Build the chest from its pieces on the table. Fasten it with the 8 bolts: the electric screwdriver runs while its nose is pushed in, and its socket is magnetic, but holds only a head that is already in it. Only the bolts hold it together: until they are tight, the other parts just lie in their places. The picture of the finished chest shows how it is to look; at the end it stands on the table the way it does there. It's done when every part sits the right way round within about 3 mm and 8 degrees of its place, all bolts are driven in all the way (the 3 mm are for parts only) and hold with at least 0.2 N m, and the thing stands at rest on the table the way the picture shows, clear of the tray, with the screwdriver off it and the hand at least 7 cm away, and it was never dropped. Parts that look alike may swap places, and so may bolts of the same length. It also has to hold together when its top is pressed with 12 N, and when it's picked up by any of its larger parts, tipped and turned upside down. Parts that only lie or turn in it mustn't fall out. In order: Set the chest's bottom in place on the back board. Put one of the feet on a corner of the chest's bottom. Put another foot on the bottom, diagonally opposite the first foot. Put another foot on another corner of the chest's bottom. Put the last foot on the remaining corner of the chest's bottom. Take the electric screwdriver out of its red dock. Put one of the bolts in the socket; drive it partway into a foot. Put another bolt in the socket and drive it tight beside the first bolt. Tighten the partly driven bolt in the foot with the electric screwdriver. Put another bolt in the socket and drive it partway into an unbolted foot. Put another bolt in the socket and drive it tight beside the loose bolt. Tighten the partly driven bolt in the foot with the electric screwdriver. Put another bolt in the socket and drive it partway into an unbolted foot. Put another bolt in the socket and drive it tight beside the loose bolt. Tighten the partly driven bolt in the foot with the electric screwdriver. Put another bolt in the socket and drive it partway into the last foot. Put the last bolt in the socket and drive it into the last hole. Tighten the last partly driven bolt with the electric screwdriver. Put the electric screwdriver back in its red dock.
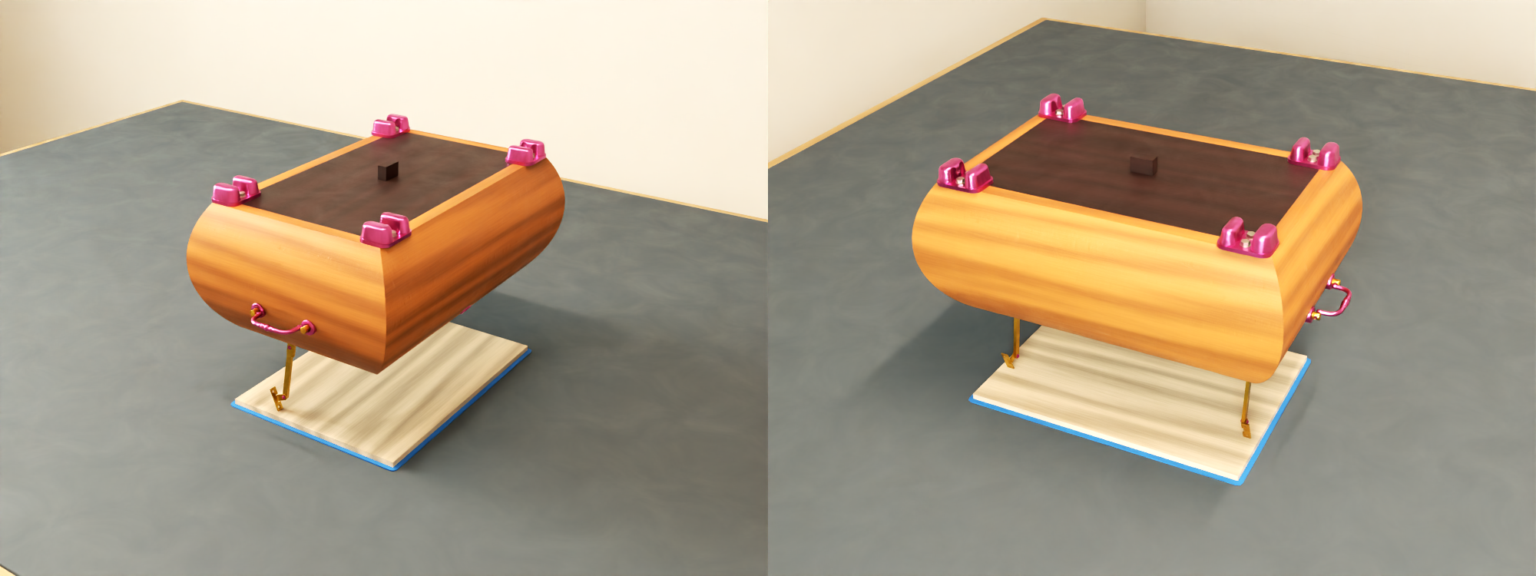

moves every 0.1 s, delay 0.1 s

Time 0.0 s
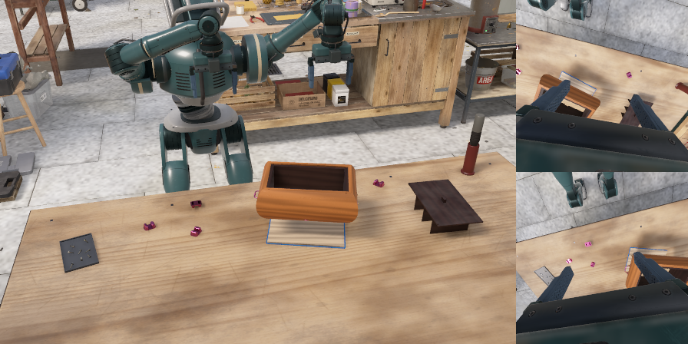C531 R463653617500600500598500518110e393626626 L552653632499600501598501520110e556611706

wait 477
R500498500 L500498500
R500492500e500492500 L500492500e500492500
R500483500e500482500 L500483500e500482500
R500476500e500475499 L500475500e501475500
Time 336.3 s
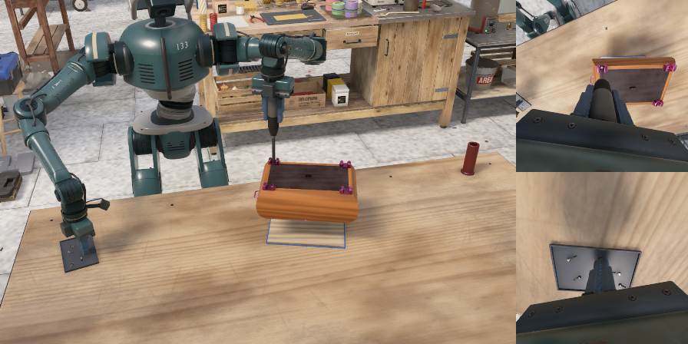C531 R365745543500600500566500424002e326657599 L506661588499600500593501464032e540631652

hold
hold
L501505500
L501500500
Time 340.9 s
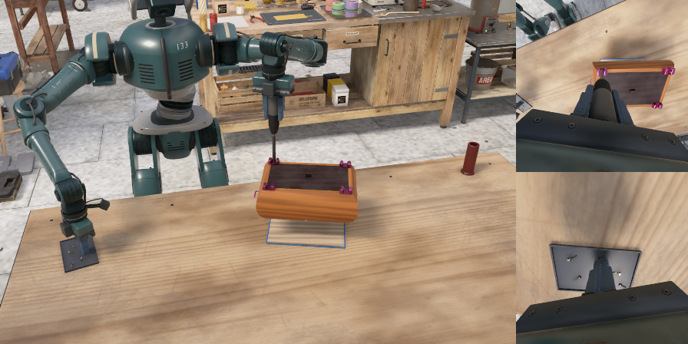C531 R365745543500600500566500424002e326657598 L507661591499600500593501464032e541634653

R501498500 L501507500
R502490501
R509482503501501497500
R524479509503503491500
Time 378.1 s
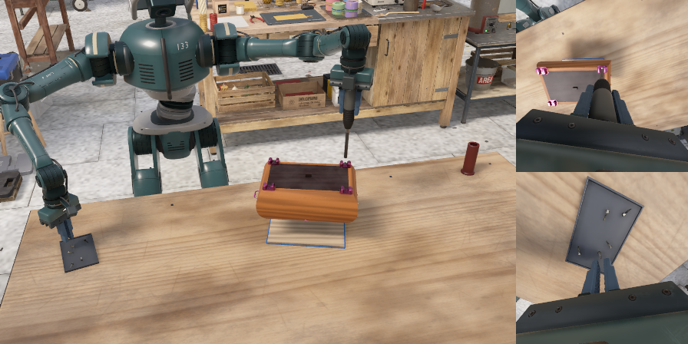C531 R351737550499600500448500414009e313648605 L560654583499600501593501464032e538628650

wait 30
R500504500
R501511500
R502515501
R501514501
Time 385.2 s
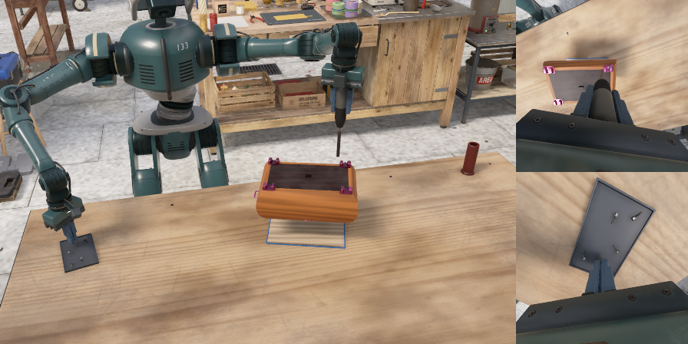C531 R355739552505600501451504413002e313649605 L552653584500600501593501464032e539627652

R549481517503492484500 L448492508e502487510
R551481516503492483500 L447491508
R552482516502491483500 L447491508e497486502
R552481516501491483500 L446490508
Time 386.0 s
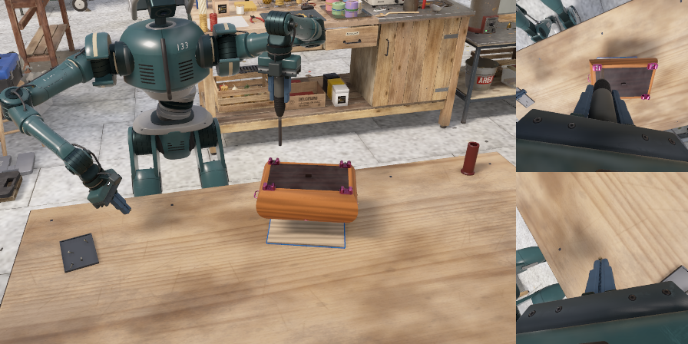C531 R397723566548587514481525405002e315651603 L508646590500600501593500464032e538617654

R549480517499493482500 L448490508
R548480517499494482500 L450490506e483483486
R548480517498494482500 L456492504
R549479517498494482500 L470496503
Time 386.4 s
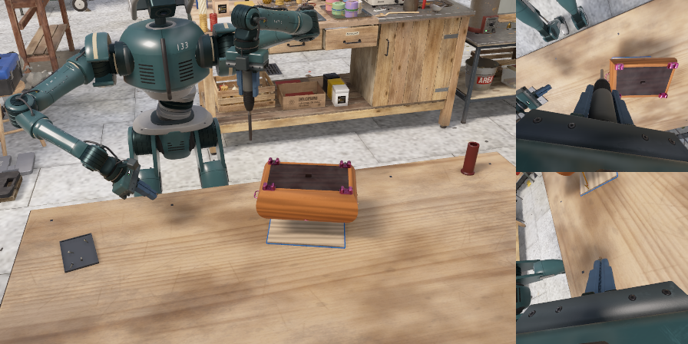C531 R418715573567572519498527404002e320656602 L486642593500600501593501464032e532610649

R549478517498495482500 L484500502
R550478518497495482500e520517495 L493501500
R549478518497496482500 L496500500
R548477517497496481500 L497500500
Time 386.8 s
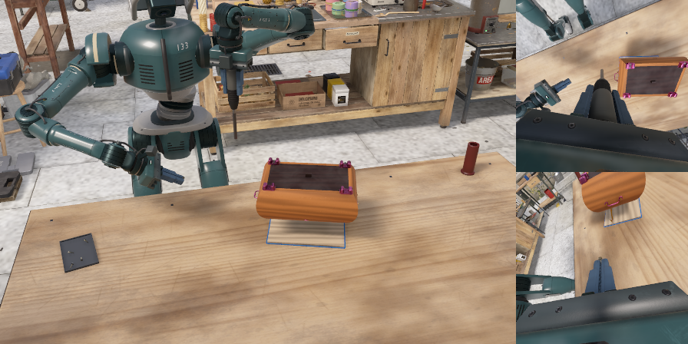C531 R439706581581553523513522403002e327663599 L478642594500600501593501464032e528608646

R547477517497496481500
R547477517496497482500
R546478516496498482500
R543479515496499483500
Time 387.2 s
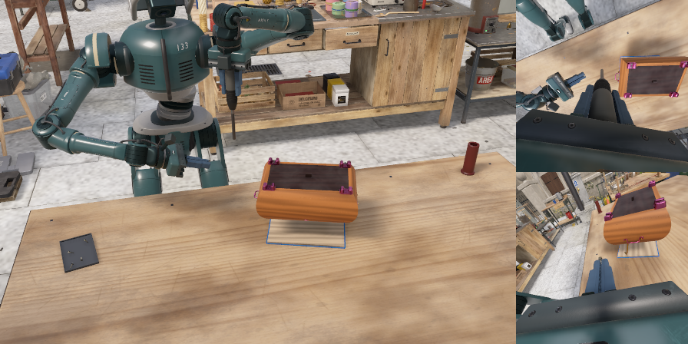C531 R460696588591531526523513404002e339674599 L477642594499600501593501464032e528608646

R538482513497499485500
R527486509498500489500
R516492506499500493500
R508495502499500496500
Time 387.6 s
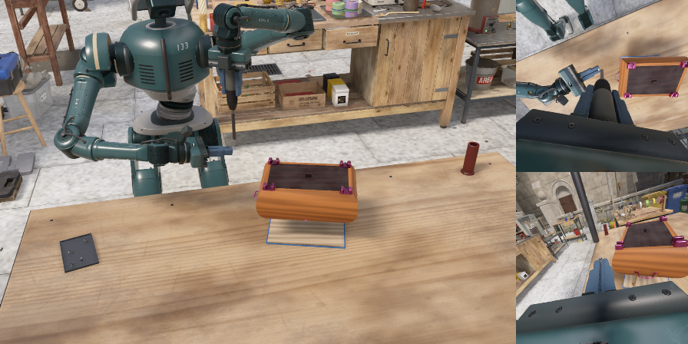C531 R476688594596512527527503404002e351683602 L477642594499600501593501464032e528608646

R504498501
R501499501
R501499501
hold
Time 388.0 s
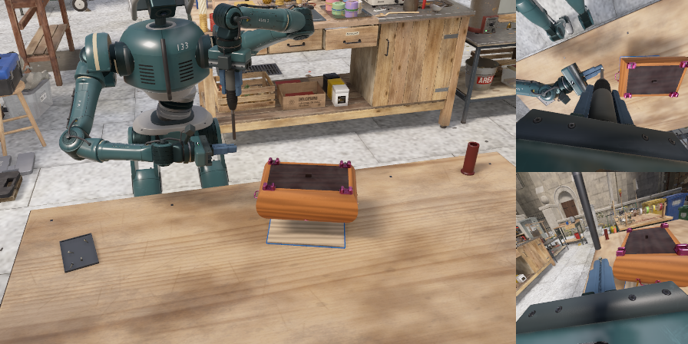C531 R478687594596509527527502404002e353685603 L477642594499600501593501464032e528608646

hold
hold
R500500500500500499500
hold
hold
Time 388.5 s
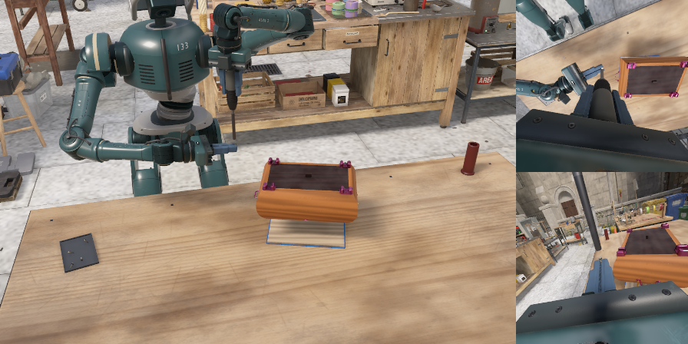C531 R478687594596509527527501404002e354685603 L477642594499600501593501464032e528608646

hold
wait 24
L500500500
L500505501
L501510501
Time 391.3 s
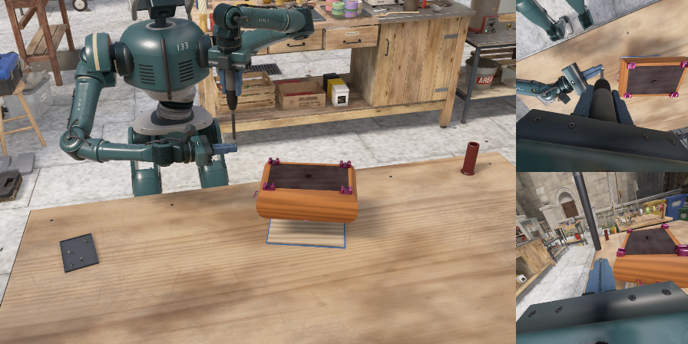C531 R478687594596508527527501404002e354685603 L477642594499600501593501464032e528608646

L501510501
L501507500
L500506500
L500506500
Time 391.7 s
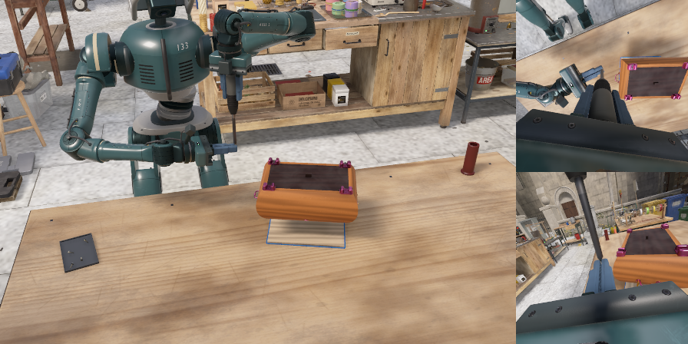C531 R478687594596508527527502404002e354685603 L477646594499600501593501464032e529610646

L501507500
L501508500
L501508501
hold
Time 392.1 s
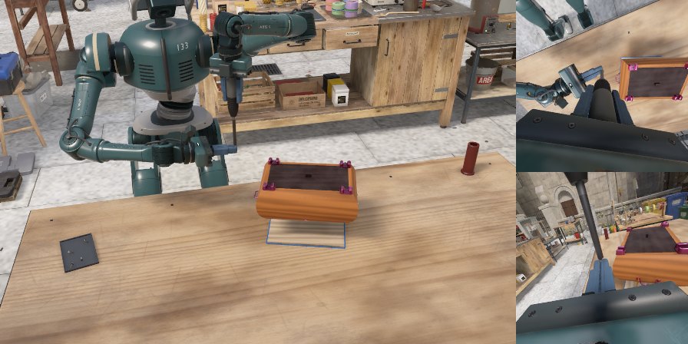C531 R478688594596509527527502404001e354685603 L477648594499600501593501464032e530611646

L500505500
R500495501 L499504499
L500501500
L500497500
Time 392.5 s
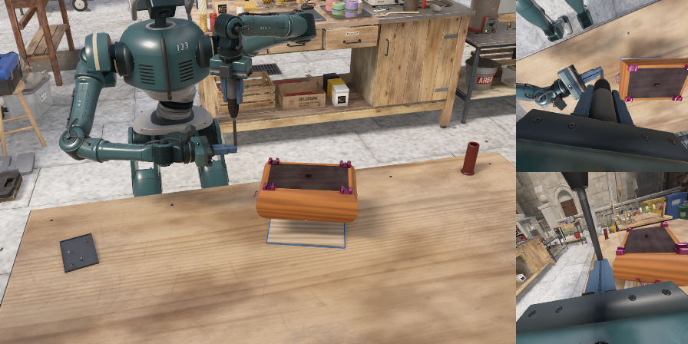C531 R478688594596509526526502404002e354685603 L477649594500600501593501464032e530611646

L500497500
L499499500
hold
hold
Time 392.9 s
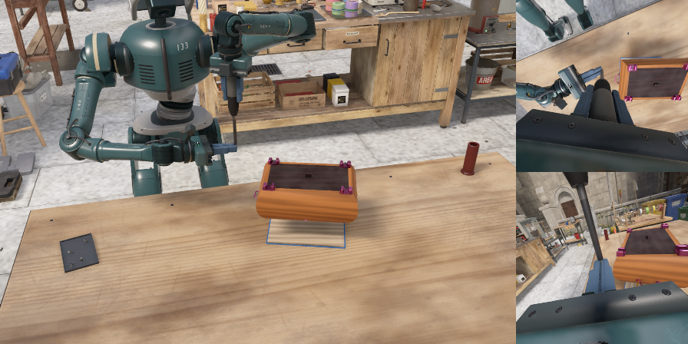C531 R478687594596509527527501404002e354685603 L477647594500600502593501464032e529610646

hold
hold
hold
hold
L500500500
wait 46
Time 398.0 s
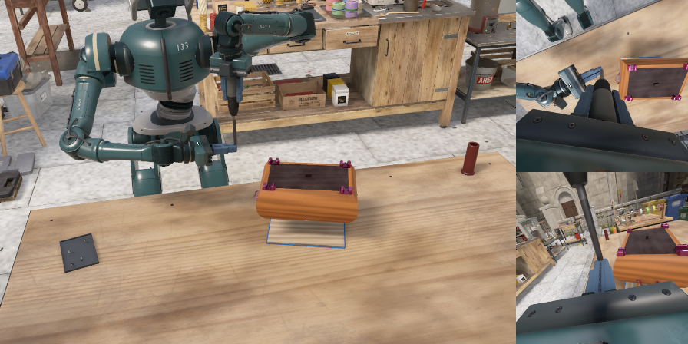C531 R478687594596508527527502404002e354685603 L477647594500600501593501464032e529610646

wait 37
R500500500500500500515
R500500500500500500506
L500499500
R499500500500500500496 Le499496501
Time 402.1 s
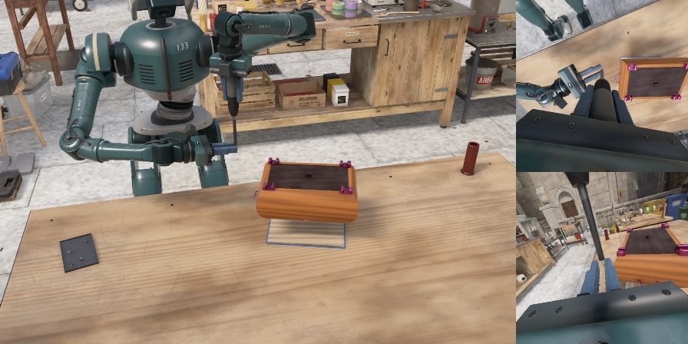C531 R478687594596508527527502404013e354685603 L477647594500600501593501464032e530610646

R497501499 L500499500500500500500
R491500497
R482501494500500501500 L501498500
R471506489503501507500 L505494500
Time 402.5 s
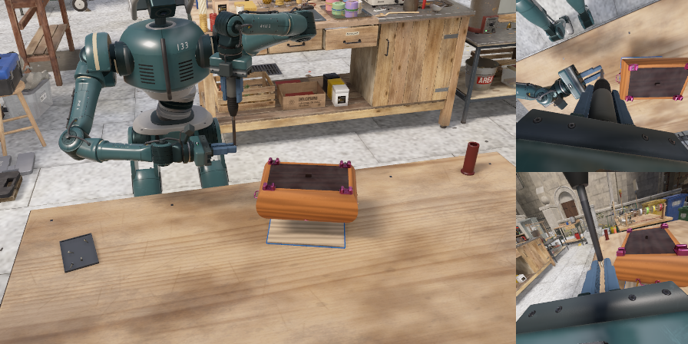C531 R477687594596509527527501404010e353685603 L477647594498600501593502464032e530610646

R464513484508501513500 L508490499
R459518479511502518500e468469490 L521491496
R457522478512504521500 L535495494
R455523477512506523500 L545498492
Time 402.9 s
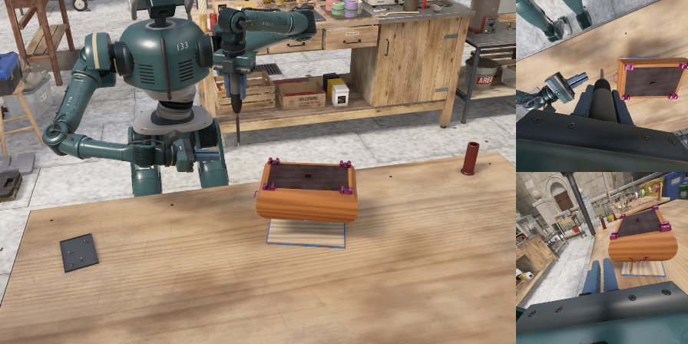C531 R463692587594522526524515404007e341677601 L482645594500600501593501464032e531610648

R454523477512506523500 L548499491
R454522477511507522500 L549499491
R454522477511508522500 L549499491e508505511
R454523477510510523500 L550499492
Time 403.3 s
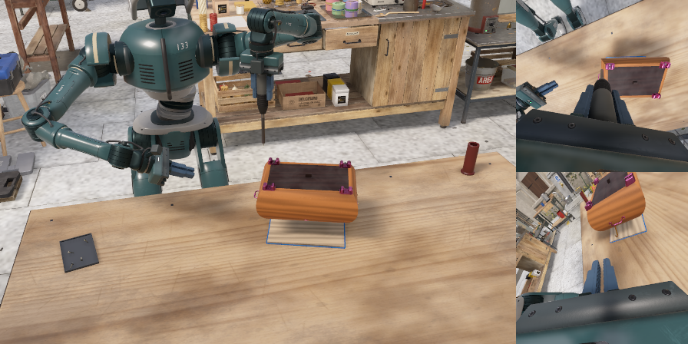C531 R443701578585547524506536407007e330664598 L501644590499600502593502464032e536614653

R453523476509511522500 L550499492
R454523476508512522500 L550500492
R454523476508513522500 L549501492
R453523476507514521500 L549501491e500500499
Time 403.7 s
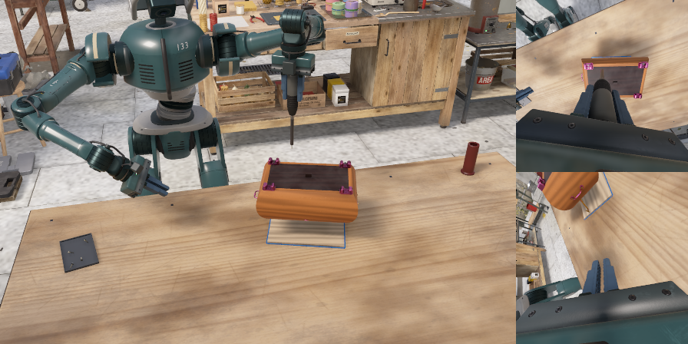C531 R423711568570569519478546414007e325655598 L523645587499600502593502464032e538616656

R452523476506514521500 L549501490
R452522476505515521500 L549501490
R452522476504516521500 L548505490
R452522476503516520500e504489496 L543510491
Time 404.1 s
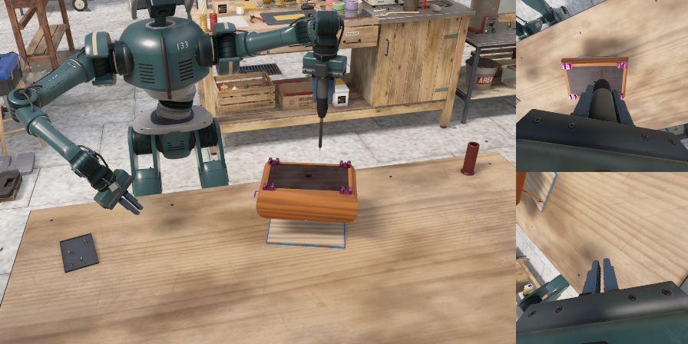C531 R403720557549586514447542426007e323649598 L544645583499600502593502464032e537617653

R452523476502517520500 L536514492e492503487
R452521475500518520500 L523514495
R453520476499518519500 L510510497
R455520478499517518500 L502508500
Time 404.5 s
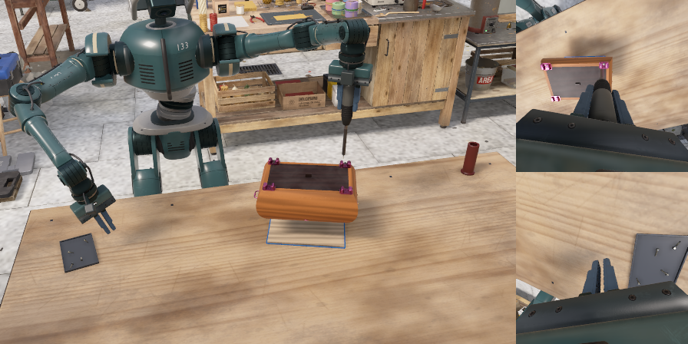C531 R383729547525597507420525445007e326645596 L559651580499600502593502464032e535618648

R460516481498515516500 L500504499
R471511486497511512500
R482507491498507508500 L500500500
R490504495499504504500
